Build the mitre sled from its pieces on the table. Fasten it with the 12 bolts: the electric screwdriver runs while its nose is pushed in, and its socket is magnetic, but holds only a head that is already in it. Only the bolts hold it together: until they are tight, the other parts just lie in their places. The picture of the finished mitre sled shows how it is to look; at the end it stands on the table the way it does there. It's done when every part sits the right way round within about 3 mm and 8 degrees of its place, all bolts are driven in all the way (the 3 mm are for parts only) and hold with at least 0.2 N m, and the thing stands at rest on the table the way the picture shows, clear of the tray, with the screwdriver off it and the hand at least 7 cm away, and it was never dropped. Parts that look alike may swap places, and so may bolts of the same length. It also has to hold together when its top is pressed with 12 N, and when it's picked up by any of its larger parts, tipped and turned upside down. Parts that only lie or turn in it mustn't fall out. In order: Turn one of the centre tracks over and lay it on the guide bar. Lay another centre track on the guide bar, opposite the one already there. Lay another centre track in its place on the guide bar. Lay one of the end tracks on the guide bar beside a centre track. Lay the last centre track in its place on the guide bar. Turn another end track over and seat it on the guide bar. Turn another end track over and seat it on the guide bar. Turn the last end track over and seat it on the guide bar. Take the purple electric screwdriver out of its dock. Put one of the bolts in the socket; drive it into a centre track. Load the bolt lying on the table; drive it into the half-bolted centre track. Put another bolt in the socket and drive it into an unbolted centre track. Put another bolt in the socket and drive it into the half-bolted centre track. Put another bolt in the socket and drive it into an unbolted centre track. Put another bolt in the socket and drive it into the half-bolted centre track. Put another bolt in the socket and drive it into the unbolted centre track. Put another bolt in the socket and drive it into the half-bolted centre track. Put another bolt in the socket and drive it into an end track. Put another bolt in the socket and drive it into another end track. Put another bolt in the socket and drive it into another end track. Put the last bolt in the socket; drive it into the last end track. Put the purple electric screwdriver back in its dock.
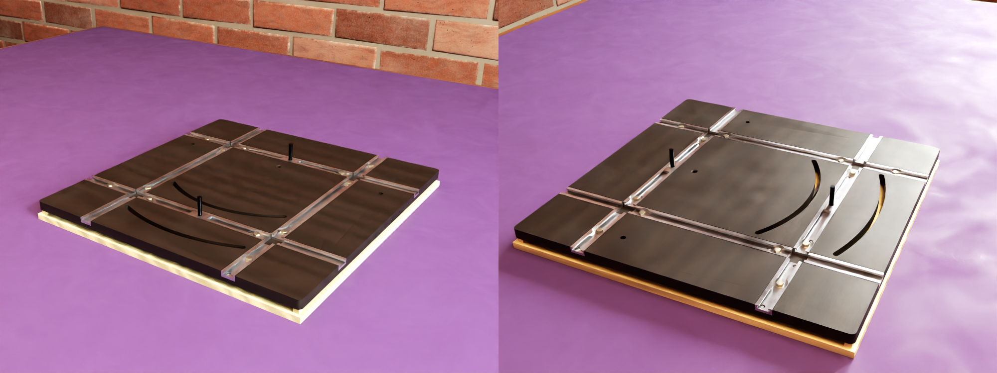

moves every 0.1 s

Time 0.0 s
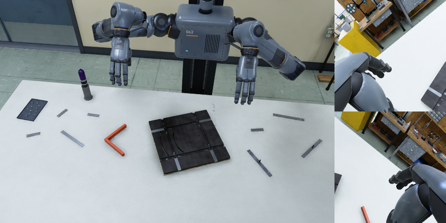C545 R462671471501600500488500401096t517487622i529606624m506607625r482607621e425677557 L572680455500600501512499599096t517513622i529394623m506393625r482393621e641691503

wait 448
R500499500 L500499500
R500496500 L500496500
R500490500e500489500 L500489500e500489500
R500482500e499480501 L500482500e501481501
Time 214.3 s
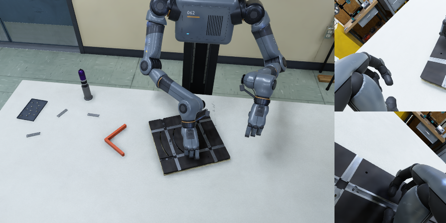C545 R531762439501600500507500400010t517527607i526564608m506544573r487540565e481716541 L591732445500600500527500596010t517472608i526435609m506456575r487460567e640715542

Rm500500498r500501498e514507507
Ri500499500
Ri500501500m500500503r500500503
hold
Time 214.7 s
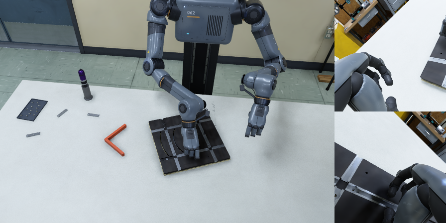C545 R531762439501600500507500400009t517528607i525563608m506544572r487541564e485718543 L591732445500600500527500596010t517472608i526435609m506456575r487460567e640715542

hold
hold
Rt500499500
hold
hold
Ri500500501
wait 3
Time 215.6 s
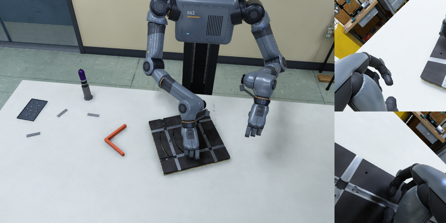C545 R531762439501600500507500400010t517528607i526564609m506544575r487540567e485718543 L591732445500600500527500596010t517472608i526435609m506456575r487460567e640715542

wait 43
R500499500
R500496500e495497497
R498491501e488495495
R496485502
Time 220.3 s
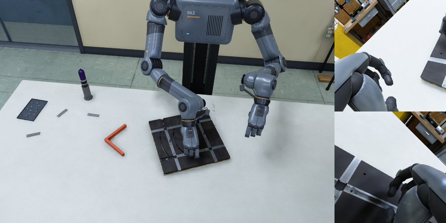C545 R530760440501600500507500400010t517528607i526565609m506544575r487540567e482717542 L591732445500600500527500596010t517472608i526435609m506456575r487460567e640715542

R492478502500499500500
R488472502
R483466502500498500500e483494498
R480462503500497500500
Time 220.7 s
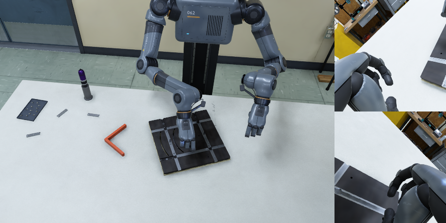C545 R525746441501600499509499400010t517528607i526565609m506544575r487540567e477716541 L591732445500600500527500596010t517472608i526435609m506456575r487460567e640715542

R476459504501497500500
R475458504501498500500
R476457504500498500500
R476457505500497500500
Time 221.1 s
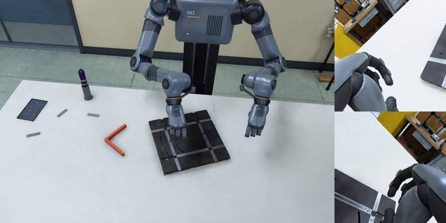C545 R514728443502600499513499401010t517528607i526565609m506544575r487540567e469712541 L591732445500600500527500596010t517472608i526435609m506456575r487460567e640715542

R475458506501497500500
R473459505501497500500
R474460504501497500500
R476460504500497500500
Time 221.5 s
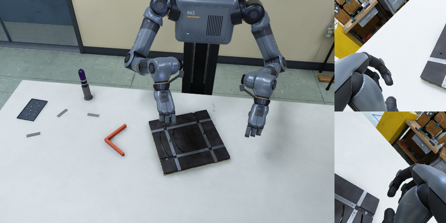C545 R503710445502600500518499402010t517528607i526565609m506544575r487540567e463708539 L591732445500600500527500596010t517472608i526435609m506456575r487460567e640715542

R480466503500498500500
R484474503
R488482502501499500500
R492489501
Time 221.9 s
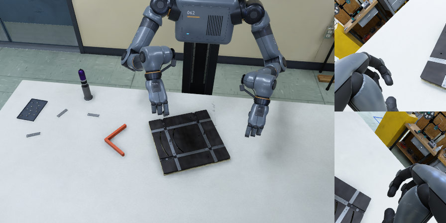C545 R496699446502600500520500402010t517528607i526565609m506544575r487540567e459703536 L591732445500600500527500596010t517472608i526435609m506456575r487460567e640715542

R496495500
R499498500
hold
hold
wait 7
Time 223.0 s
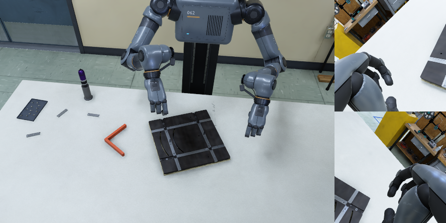C545 R496698446502600500520500402010t517528607i526565609m506544575r487540567e459703536 L591732445500600500527500596010t517472608i526435609m506456575r487460567e640715542

R501500500 L501500500 B500500503
R504500499500499500500 L504500501500499500500 B500500509
R509500497500498500500 L509500503500498500500 B500500517
R515500496500497501500 L515500505500497500500 B500500524
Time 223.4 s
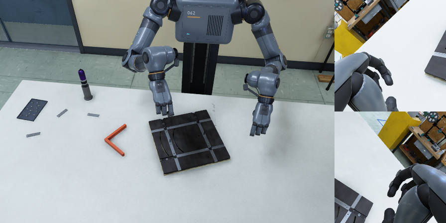C545 R505699443501600501527500404010t517528607i526565609m506544575r487540567e463702530 L601732448500600500520500598010t517472608i526435609m506456575r487460567e643715548

R517499495500497501500 L517500505500497500500 B500500530
R517499495500497500500 L516500505500497500500 B500500537
R516500497499497500500 L514500506500497500500 B500500542
R514500498499497500500 L513500507500497500500 B500500548
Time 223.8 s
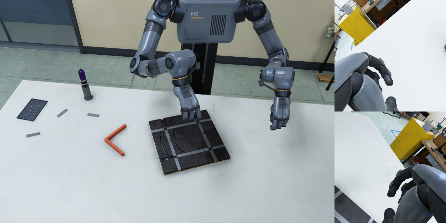C545 R528699438501600500540500409010t517528607i526565609m506544575r487540567e472701521 L622732457500600500505500600010t517472608i526435609m506456575r487460567e648715559

R514500498500497500500 L512500507500498500500 B500500553
R514500499 L512500507500498500500 B500500558
R513499500500498500500 L511500507500498500500 B500500562
R512499500500497500500 L509500507500498500500 B500500568
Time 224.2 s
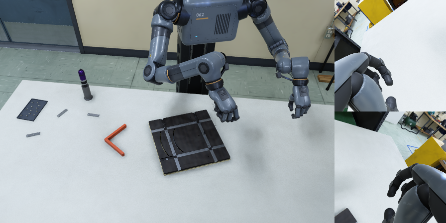C545 R562698436501600501559500420010t517528607i526565609m506544575r487540567e489700506 L650732475500600500484500599010t517472608i526435609m506456575r487460567e654715581

R512500501 L509499507500498500500 B500500572
R511500502500498499500 L508500508500498500500 B500500575
R509500502 L506500507500498500500 B500500578
R508499503499499500500 L505499506500498500500 B500500580
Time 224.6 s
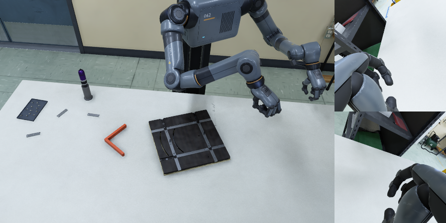C545 R603699445501600501578500438010t517528607i526565609m506544575r487540567e513700494 L677732505500600500459500591010t517472608i526435609m506456575r487460567e653715607

R506499503499499500500 L504500506 B500500582
R505499502500499500500 L503500505500499500500 B500500583
R504500502500499500500 L502499504 B500500585
R502500502500499500500 L501499503 B500500585
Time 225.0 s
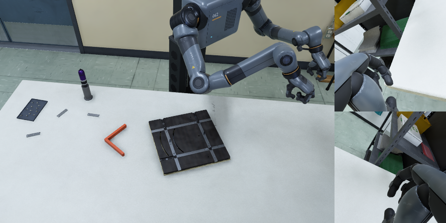C545 R641699464501600501592500461010t517528607i526565609m506544575r487540567e540699488 L696732541500600500436500577010t517472608i526435609m506456575r487460567e646715634

R501500501 L500500502 B500500584
B500500582
R498500499 L499500498 B500500581
R496500498500501500500 L499500496 B500500579
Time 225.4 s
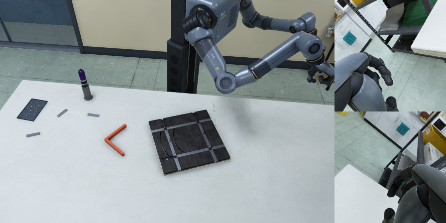C545 R670699490500600501599500485010t517528607i526565609m506544575r487540567e567699488 L705732579500600500419500559010t517472608i526435609m506456575r487460567e633715657

R496500497 L499499496 B500500576
R496499495500501500500 L499499495500501500500 B500500572
R495499494500501500500 L499500492500502500500 B500500569
R495500493500502500500 L500500491 B500500565
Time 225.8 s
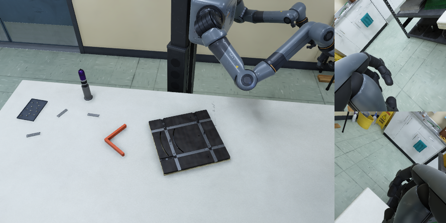C545 R688698516500600501600500505010t517528607i526565609m506544575r487540567e589699494 L704732610500600500409500541010t517472608i526435609m506456575r487460567e618715672

R495500491 L501500491500502500500 B500500560
R495500490500502500500 L501500490500502500500 B500500555
R494500489500502500500 L501499488500502500500 B500500550
R494500488500502500500 L502499487500502500500 B500500543
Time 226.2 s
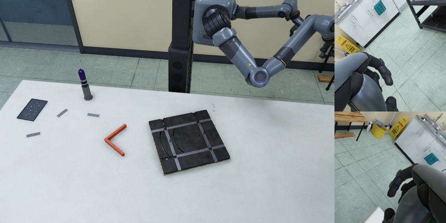C545 R697698535500600501598500519010t517528607i526565609m506544575r487540567e604700500 L701732630500600500404500529010t517472608i526435609m506456575r487460567e606715681

R494500487500503500500 L503500486500503500500 B500500537
R494500485500503500500 L504500486500503500500 B500500531
R495500485500503500500 L503500486500503500500 B500500525
R495499486500503500500 L504499485500503500500 B500500518
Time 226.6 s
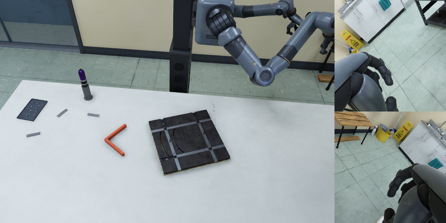C545 R700698542500600501597500523010t517528607i526565609m506544575r487540567e610701503 L699732637500600500403500524010t517472608i526435609m506456575r487460567e601715684

R494500485500503500500 L504500484500503500500 B500500511
R494500484500503500500 L504500484500503499500 B499500505
R495500485500503500500 L504500485 B495500501
R495500488 L503499489500502500500 B486500500
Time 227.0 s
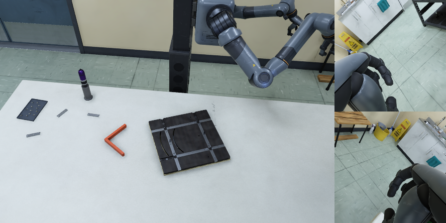C545 R698699538500600501598500520010t517528607i526565609m506544575r487540567e608702502 L699732633500600500404500526010t517472608i526435609m506456575r487460567e602715682

R496499493500501500500 L500498494 B475500499
R495497497 L497498497 B464500500
B454500501
R497498501 B447500501
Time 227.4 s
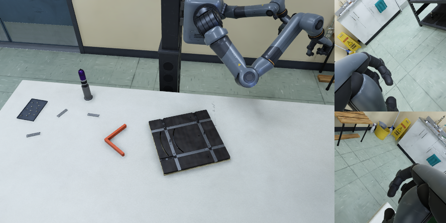C545 R680699539500600501598500519010t517528607i526565609m506544575r487540567e592703503 L682732634500600500404500527010t517472608i526435609m506456575r487460567e588715683

L499499501 B442500501
R499499500 L500499500 B438500501
B434500500
B434500500
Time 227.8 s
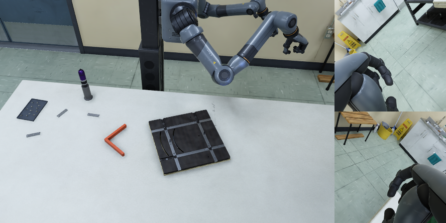C545 R652698543500600501598500520010t517528607i526565609m506544575r487540567e566703506 L654732638500600500404500527010t517472608i526435609m506456575r487460567e561715687

R498499501 L498499501 B437500501
B441500501
B445500501
R502501499 L502501499 B451500500
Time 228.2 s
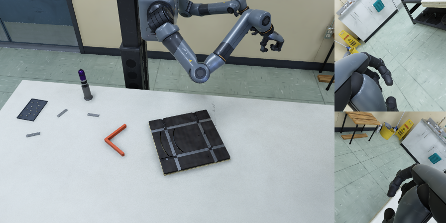C545 R626698547500600501598500520010t517528607i526565609m506544575r487540567e540703510 L628732642500600500404500527010t517472608i526435609m506456575r487460567e534715691

B460500500
B470500500
B481500500
B492500500
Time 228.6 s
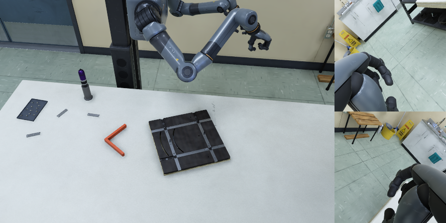C545 R614698548500600501598499520010t517528607i526565609m506544575r487540567e526703512 L617732643500600500404501527010t517472608i526435609m506456575r487460567e521715692

R503502499 L503502499 B499500496
R500502494500501500500 L503502494500502500500 B501500488
R495501487500503500500 L503500486500503500500 B501500477
R491499480500504500500 L503498479501504500500 B500500466
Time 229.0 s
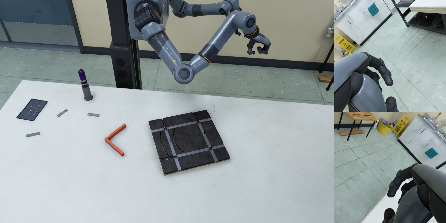C545 R611698538500600501599500513010t517528607i526565609m506544575r487540567e521703509 L620732633500600499406500534010t517472608i526435609m506456575r487460567e525715690

R489499477500504500500 L503499476501504500500 B500500457
R489500479501504500500 L503499478500504500500 B500500451
R490500483500504500500 L502500481500504500500 B500500444
R491500486500503500500 L501500484500503500500 B500500439
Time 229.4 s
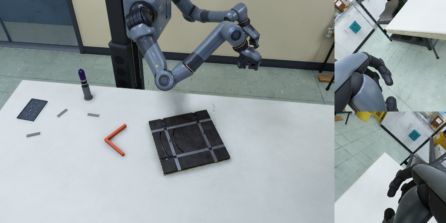C545 R593698509500600501600500491010t517528607i526565609m506544575r487540567e501705500 L622732599500600500416500554010t517472608i526435609m506456575r487460567e541715676

R490499487500503500500 L499500485500502500500 B500500433
R490500488500503500500 L498499486500502500500 B500500427
R490500490500503500500 L498499486499503500500 B500500423
R491500492 L497500488499503500500 B500500421
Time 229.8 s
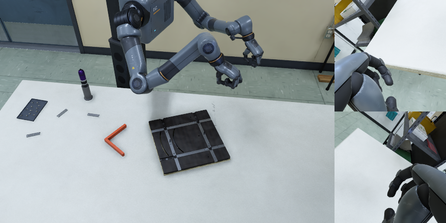C545 R564698479501600501594499465010t517528607i526565609m506544575r487540567e474705495 L616732559499600500433500574010t517472608i526435609m506456575r487460567e556714654

R493500495500501500500 L497500492 B500500420
R495499498500501500500 L498499495500501499500 B500500419
R497499499 B500500420
R500500500 L500500501500500500500 B500500422
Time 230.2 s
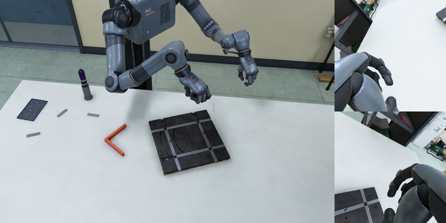C545 R528698459501600501582500442010t517528607i526565609m506544575r487540567e445706497 L599732523500600500454500589010t517472608i526435609m506456575r487460567e566714630

R503500501 L501500503 B500500426
R506500503500499500500 L504500506500499500500 B500500431
R509499504500498500500 L506500508500498500500 B500500436
R512499504500498500500 L508499510500497500500 B500500443
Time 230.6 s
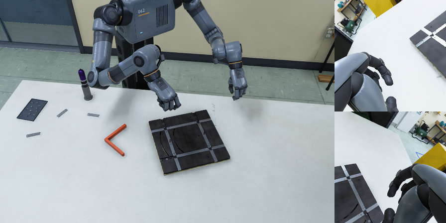C545 R500698450502600501569500428010t517528607i526565609m506544575r487540567e424705504 L582732500500600500471500596010t517472608i526435609m506456575r487460567e569715610

R514500504500497501500 L509500511500497500500 B500500449
R516500504500497500500 L511501512500497500500 B500500457
R518500504499497500500 L512500512500497500500 B500500466
R520500503499496500500 L514499514500497500500 B500500475
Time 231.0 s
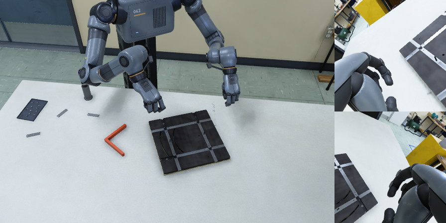C545 R488699448501600501564500423010t517528607i526565609m506544575r487540567e415704509 L573732492500600500479500598010t517472608i526435609m506456575r487460567e570715601

R522499503500496500500 L516500515500496500500 B500500484
R523499504500496500500 L516500516500496500500
R522500504500496500500 L515500515500496500500
R517500503500497500500 L513500513500497500500
